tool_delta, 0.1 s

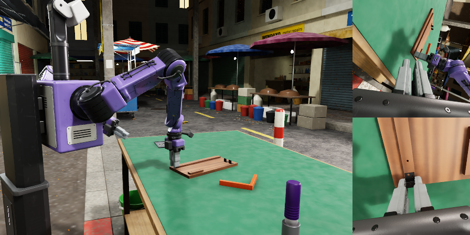R -8 409 1221, 1 100 0, 61 0 -79, 16. L -272 312 1402, 85 45 -27, 43 -89 -14, 10. Base. Camera 1203, 0 15 99, 100 0 0

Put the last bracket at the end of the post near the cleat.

R500500501500500500515 L500500500500500500501 B500500500
